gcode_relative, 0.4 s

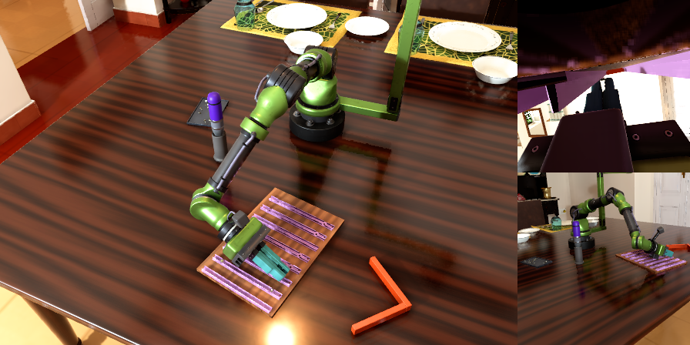R 567 110 35, 19 89 -42, -98 21 0, 5. Camera 1064 321 819, -66 -33 -68, -41 91 -4

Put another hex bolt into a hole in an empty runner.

G91 G1 X0.3 Y0.1 Z-1.8 A0.0 B0.0 C0.0 S4.9
